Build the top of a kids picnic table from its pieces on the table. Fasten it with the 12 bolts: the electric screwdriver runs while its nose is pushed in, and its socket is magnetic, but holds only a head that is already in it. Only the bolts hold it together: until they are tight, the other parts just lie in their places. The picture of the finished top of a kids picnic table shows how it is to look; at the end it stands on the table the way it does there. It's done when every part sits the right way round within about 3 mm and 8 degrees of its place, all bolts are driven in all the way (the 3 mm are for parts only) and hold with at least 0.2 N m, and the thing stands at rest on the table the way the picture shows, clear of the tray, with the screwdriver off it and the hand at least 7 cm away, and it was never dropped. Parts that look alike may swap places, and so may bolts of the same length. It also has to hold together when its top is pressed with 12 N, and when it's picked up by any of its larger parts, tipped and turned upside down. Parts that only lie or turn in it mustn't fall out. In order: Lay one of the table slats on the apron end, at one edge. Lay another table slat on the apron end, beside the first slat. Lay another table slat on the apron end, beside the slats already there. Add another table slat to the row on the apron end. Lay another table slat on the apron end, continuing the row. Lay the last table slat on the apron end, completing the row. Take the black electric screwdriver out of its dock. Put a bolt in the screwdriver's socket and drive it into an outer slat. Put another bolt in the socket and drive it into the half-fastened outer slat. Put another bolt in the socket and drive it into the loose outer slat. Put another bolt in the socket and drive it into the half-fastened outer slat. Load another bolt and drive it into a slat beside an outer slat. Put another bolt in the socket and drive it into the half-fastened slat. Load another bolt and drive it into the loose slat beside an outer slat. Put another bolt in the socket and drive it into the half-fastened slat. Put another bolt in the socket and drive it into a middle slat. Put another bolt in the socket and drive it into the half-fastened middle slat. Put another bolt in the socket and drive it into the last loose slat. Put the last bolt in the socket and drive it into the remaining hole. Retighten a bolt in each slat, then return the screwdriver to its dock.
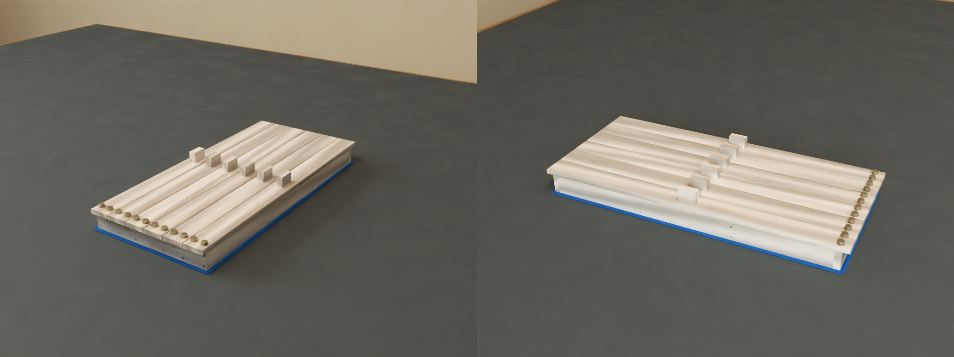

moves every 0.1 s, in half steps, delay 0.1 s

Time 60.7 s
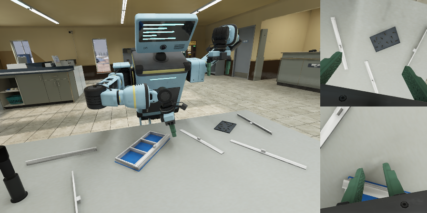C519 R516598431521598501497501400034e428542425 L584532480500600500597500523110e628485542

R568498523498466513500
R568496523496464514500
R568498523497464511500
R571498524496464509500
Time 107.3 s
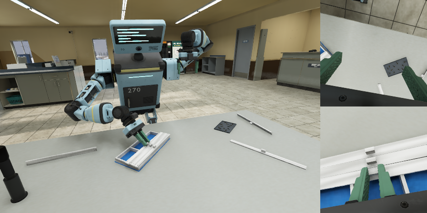C519 R479608425562569463449500414017e372574470 L545532510500600500597500523110e589485573

hold
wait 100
R500506500501500502517
hold
hold
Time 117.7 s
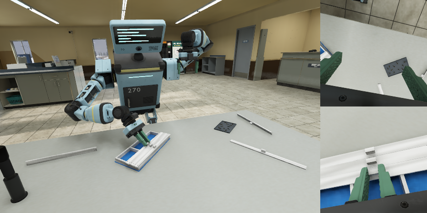C519 R479608425562569463449500414024e372574470 L545532510500600500597500523110e589485573

hold
R498500501
R492490502
R482476505504496503500
R469462510504486507500
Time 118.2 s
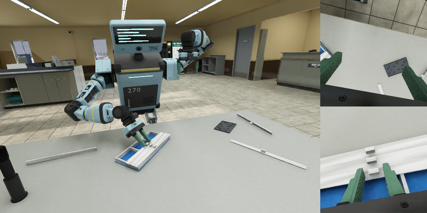C519 R479607425562570464449500414034e372574470 L545532510500600500597500523110e589485573

R458462512506478510500
R451476511507474517500
R450492510508470518500
R451500507508468518500
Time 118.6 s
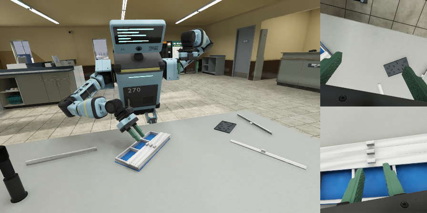C519 R470600427560576475461500408034e365566469 L545532510500600500597500523110e589485573

R451502507506468519500
R452504504505468520500
R453504506503468521500
R452502504503470521500
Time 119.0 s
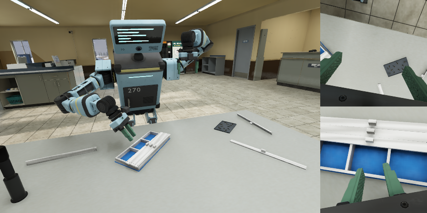C519 R460601429552585492484501401034e362560468 L545532510500600500597500523110e589485573

R449502503501470522500
R449502503500470521500
R449502503498468522500
R448502502497468520500
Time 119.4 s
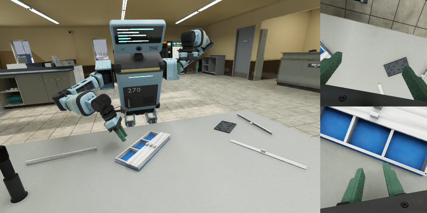C519 R449601430539592503508501400034e361556467 L545532510500600500597500523110e589485573

R451502502497470520500e492478498
R450500501495470519500
R450500501493468520500
R450502501493468520500
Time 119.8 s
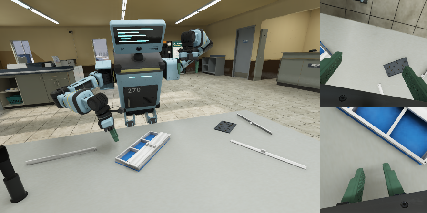C519 R438601430524597508531500405034e359551467 L545532510500600500597500523110e589485573

R449500499490470519500
R448500497490470519500
R449500499489470518500
R451500498489470518500
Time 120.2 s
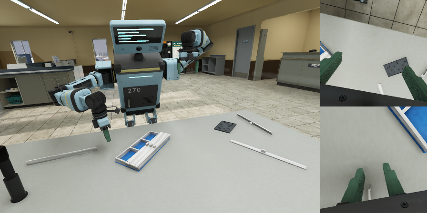C519 R426601430508600505552500415034e356549468 L545532510500600500597500523110e589485573

R451500498488470516500
R452502497486468515500
R451502495486468515500
R452500497486470515500
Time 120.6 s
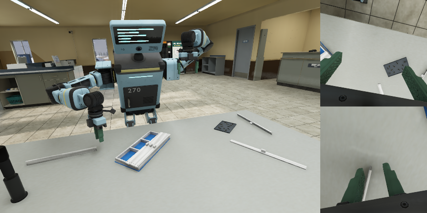C519 R416602429496600496571500429034e351546471 L545532510500600500597500523110e589485573

R452498497485470513500
R454498496484468512500
R453498494483468510500
R453498494480470509500
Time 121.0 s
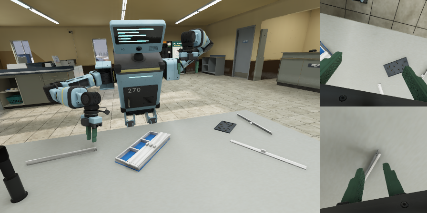C519 R406601429489598482585500448034e344545476 L545532510500600500597500523110e589485573

R453498494480470509500
R456498495482470508500
R456498495482470505500
R456498495480468505500
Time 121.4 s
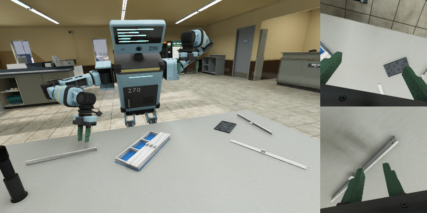C519 R395601427489593465595500469034e335543485 L545532510500600500597500523110e589485573

R459498496480468505500
R459498496480470502500
R458498494479470500500
R459498496479468500500
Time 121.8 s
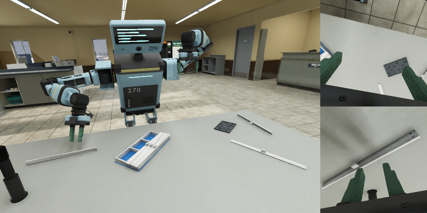C519 R386601426496587450600500492034e326540498 L545532510500600500597500523110e589485573

R460498498479468500500
R460500498480470497500
R461508497481472495500
R467526498484474495500
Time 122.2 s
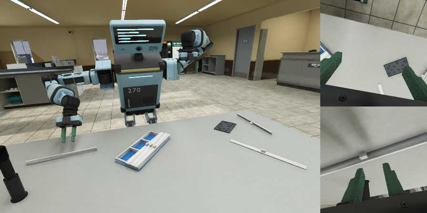C519 R377600425510578438599500516034e319535512 L545532510500600500597500523110e589485573

R474538499486480496500
R487534498492490498500
R496524500
R501512502
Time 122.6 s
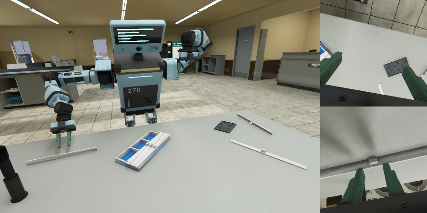C519 R372607425521571433595500530034e318534517 L545532510500600500597500523110e589485573

hold
hold
hold
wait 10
R501502497
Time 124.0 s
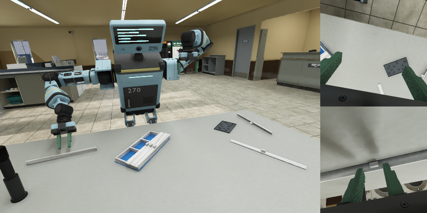C519 R372608425521571433595499530034e318534517 L545532510500600500597500523110e589485573

R504510491
R505516484
R505520481
R505520481
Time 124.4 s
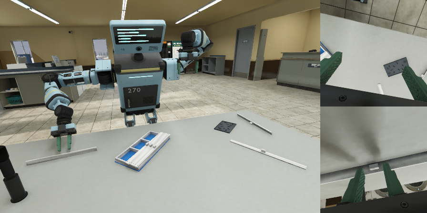C519 R372611423521571433595500530034e319535514 L545532510500600500597500523110e589485573

R506516485
R505510488
R502508492
R502506495
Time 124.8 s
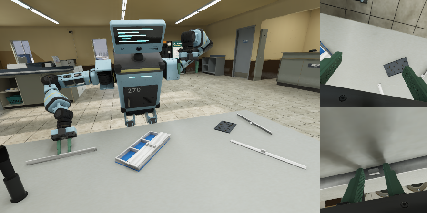C519 R374614419521571433595499530034e320538510 L545532510500600500597500523110e589485573

hold
R501500497
R500500500500500500466
R500500500
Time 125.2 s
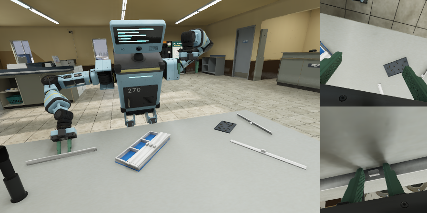C519 R374614419521571433595499530032e320538509 L545532510500600500597500523110e589485573

hold
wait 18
R500498500
R500488500
R502476499500502500500
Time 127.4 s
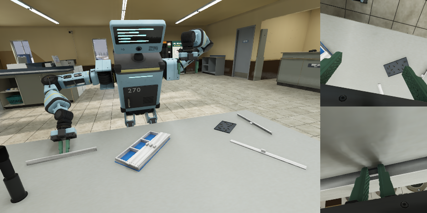C519 R374614419521571433595499530017e320538510 L545532510500600500597500523110e589485573

R509456500505508502500
R517444502510514501500
R525452504514520504500
R533472506516528505500
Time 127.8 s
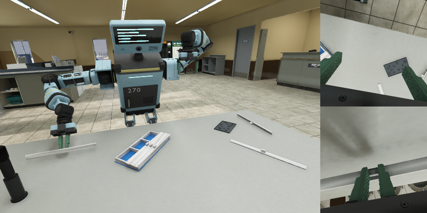C519 R376606419517574434597499524017e320537510 L545532510500600500597500523110e589485573

R538488506520530503500
R540496505522532502500e529510438
R540500505522532502500
R539500508521530500500
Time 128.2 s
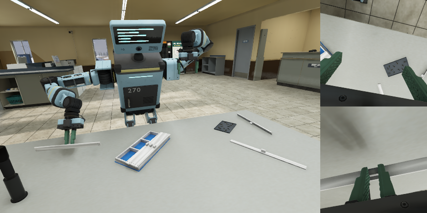C519 R383602421502583444600499503017e325539500 L545532510500600500597500523110e589485573

R540502510520530498500
R540500510520532498500
R541500507520532495500
R543498508519530494500
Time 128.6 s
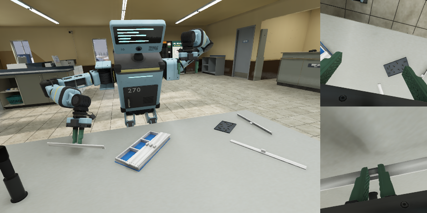C519 R392602423491590458598500479017e333541488 L545532510500600500597500523110e589485573

R543498508519530494500
R545498507519532494500
R543498508518532492500
R543498508517530490500
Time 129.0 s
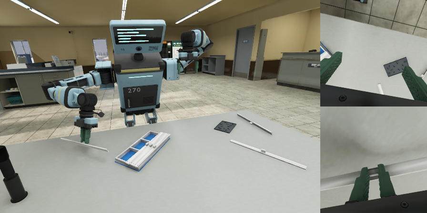C519 R401602424487596474590500457017e342543478 L545532510500600500597500523110e589485573

R544498509516530488500
R544500509516530488500
R546498508515532487500
R546498508514530485500e526500481
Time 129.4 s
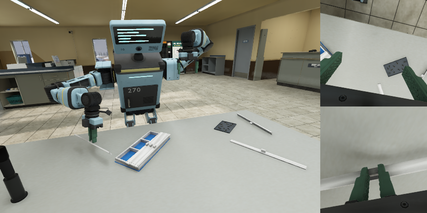C519 R411601426491599489578501437017e350545471 L545532510500600500597500523110e589485573

R548496507514530485500
R550496507513532483500
R547496506512532484500
R546496504511530482500
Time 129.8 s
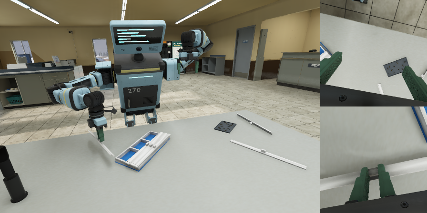C519 R421600428501600502561501421017e355546468 L545532510500600500597500523110e589485573

R548496503510530481500
R548496503508530482500
R549496502508532482500
R549496502508532482500
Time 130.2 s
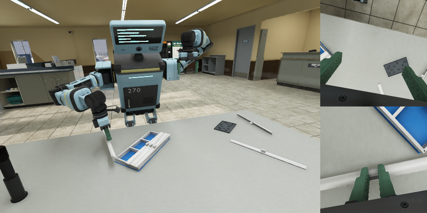C519 R432599429515599507541501409017e359548466 L545532510500600500597500523110e589485573

R549496502505530481500
R549494502504530479500
R549496502502530478500
R548494500502530478500
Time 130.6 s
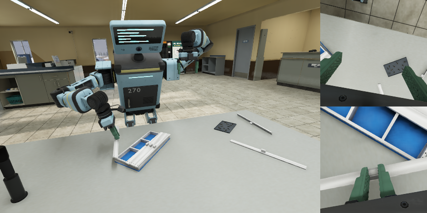C519 R442599429530595507518501402017e360551466 L545532510500600500597500523110e589485573

R547494501502532478500
R547494501500532479500
R547494499498530480500
R547494499498530480500
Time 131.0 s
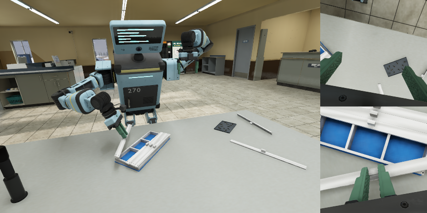C519 R453597429545589499494501400017e360555467 L545532510500600500597500523110e589485573

R546494497495530480500
R546494497494530481500
R546494497494532481500
R545496498494532481500
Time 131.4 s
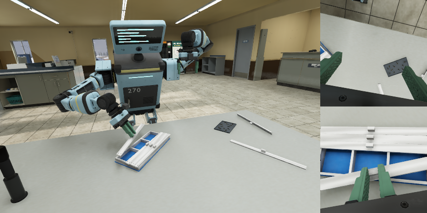C519 R463596429556581485472501404017e362559468 L545532510500600500597500523110e589485573

R542506497492530482500e517524502
R537518497491526484500
R525524500494518490500
R512526500
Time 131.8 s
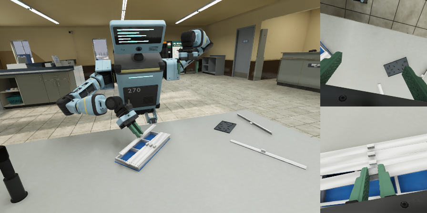C519 R472597428561572467452501412017e365564468 L545532510500600500597500523110e589485573

R502516499499502498500
R500506500
hold
hold
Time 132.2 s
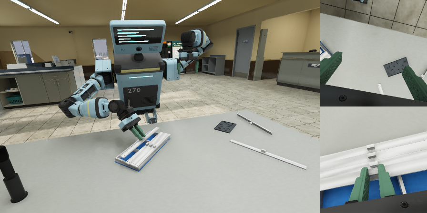C519 R474601428561571464449501414017e366568469 L545532510500600500597500523110e589485573

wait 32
R500508500
R500518500499500498500
R500524500
R498524501498500497500
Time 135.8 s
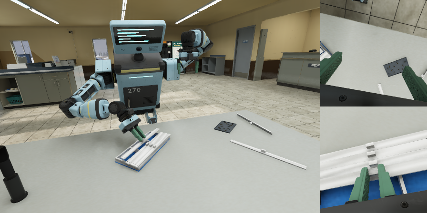C519 R474603428562570464449501414017e366569470 L545532510500600500597500523110e589485573

R500520500
R500514500
R502508499
hold
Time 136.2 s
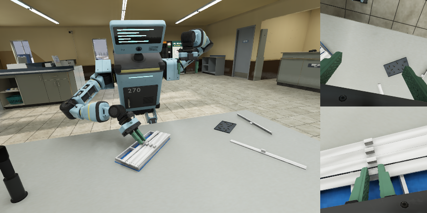C519 R474607428563569464449501414017e366571471 L545532510500600500597500523110e589485573

R502502499
hold
R502502499
R502502499502500499500
hold
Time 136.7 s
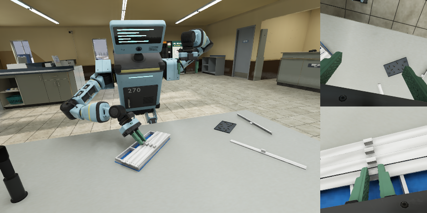C519 R474608428562569463449501414017e366571471 L545532510500600500597500523110e589485573

R500502500
hold
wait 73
R500502500500500500517
hold
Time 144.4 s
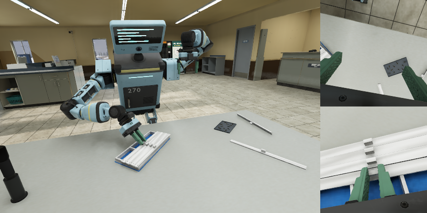C519 R474608428563569464449501414017e366571471 L545532510500600500597500523110e589485573

hold
hold
hold
R498494501
R495486503
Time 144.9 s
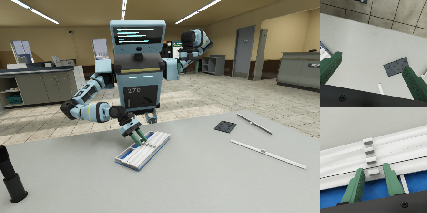C519 R474608428563569464449501414034e366572471 L545532510500600500597500523110e589485573

R491472505
R488460507
R488462507e486476496
R491474505
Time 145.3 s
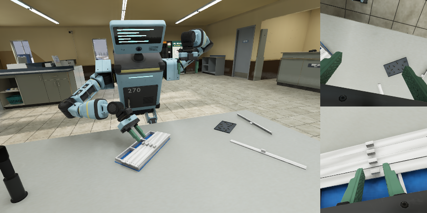C519 R472601429563569463449501414034e364569471 L545532510500600500597500523110e589485573

R497488502
hold
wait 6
B501501501
B502503503
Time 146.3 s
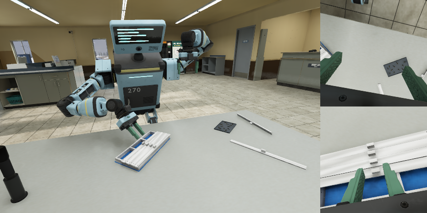C519 R471599429563569464449501414034e363567471 L545532510500600500597500523110e589485573

R500500500 B504507506
B506511510
B508515513
B510519517
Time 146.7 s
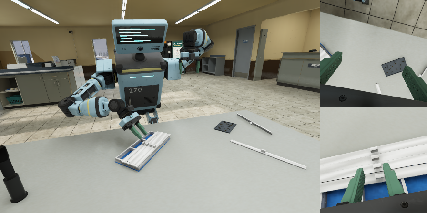C519 R476599429563569465450501413034e367567468 L549532511500600500597500525110e592485574

B511522520
B513525523
B515528525
B516531527
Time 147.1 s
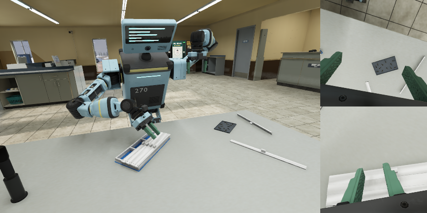C519 R495599428565569468455501411034e384567461 L563532514500600500595500531110e602485580

B517533529
B518535531
B519537533
B519538534
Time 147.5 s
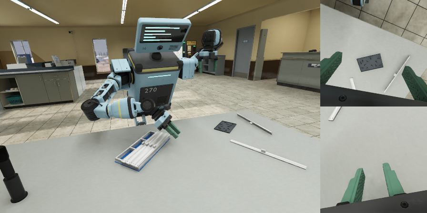C519 R523599428568569474463501407034e409567451 L583532520500600500592500539110e616485589

B519539535
B520539535
B520539535
B520538534
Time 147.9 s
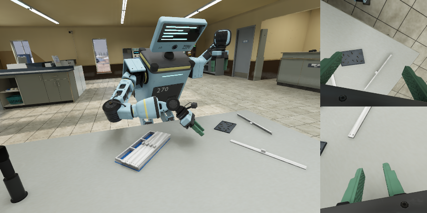C519 R556599432570569482473501404034e441567443 L606532530500600500588500548110e632485602

B519538534
B518537533
B517534531
B517533530
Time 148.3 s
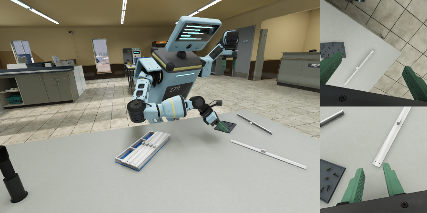C519 R588599439572569489483501401034e472567438 L628532541500600500582500557110e646485616

B516531528
B515527524
B513524522
B511522520
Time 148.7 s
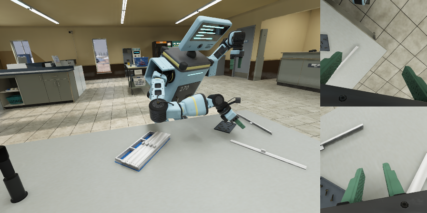C519 R613599448572569495492501400034e498567437 L644532553500600500577500564110e656485628

B509518516
B508515513
B506511510
B504507506
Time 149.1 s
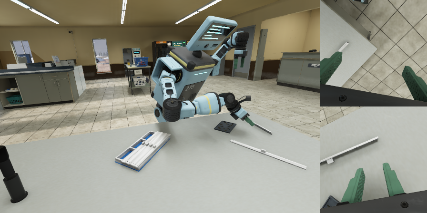C519 R628599454572569499497501400034e513567437 L654532560500600500574500568110e662485637

hold
hold
hold
hold
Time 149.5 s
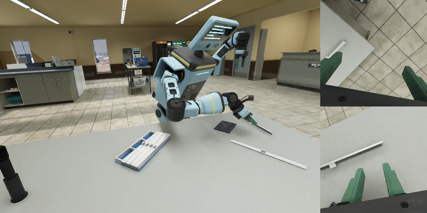C519 R631599455572569499498501400034e517567437 L656532562500600500573500568110e663485638

hold
hold
hold
hold
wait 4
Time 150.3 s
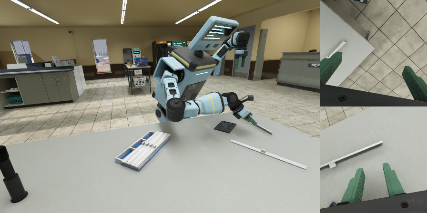C519 R631599455572569499498501400034e517567437 L656532562500600500573500568110e663485638

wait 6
R499500494499498503500
R498500488499494507500
R492500474501488513500
R490500462500482521500
